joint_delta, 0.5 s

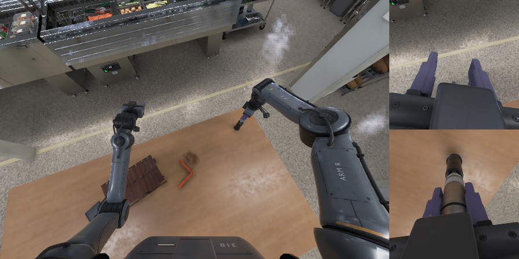R joints 81 23 -124 44 -55 20 67, 616 -329 194, 1 2 -100, 80 -60 0, 34. L joints 5 12 -1 105 -1 -55 3, 622 317 329, 82 11 -56, 1 -98 -17, 50. Torso joints 599. Base. Head 0 68. Camera 217 0 947, 37 0 -93, 0 -100 0

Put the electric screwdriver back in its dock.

R470481497461518506495466 L499500503502497499501500 B500500500
